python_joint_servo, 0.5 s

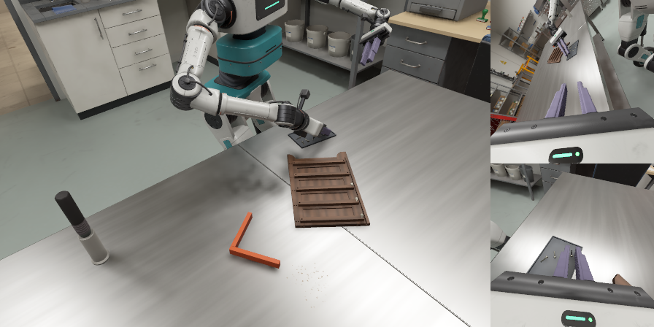R joints 40 62 -69 101 -66 37 -69, 443 -147 26, 20 76 -61, 97 -26 0, 14. L joints 31 70 -46 82 -36 73 -141, 439 282 124, 10 -91 -41, -77 19 -61, 27. Torso joints 343. Base. Camera 798 -1084 703, -48 61 -64, 82 56 -8
right.servo_j([0.703, 1.083, -1.196, 1.760, -1.149, 0.646, -1.197])
right.gripper.move(0.014)
left.servo_j([0.540, 1.222, -0.798, 1.423, -0.635, 1.266, -2.463])
left.gripper.move(0.027)
torso.move(0.343)
base.move(0.000, 0.000, 0.000)

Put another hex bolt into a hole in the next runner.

right.servo_j([0.695, 1.083, -1.196, 1.759, -1.148, 0.642, -1.204])
right.gripper.move(0.010)
left.servo_j([0.541, 1.222, -0.798, 1.423, -0.637, 1.267, -2.462])
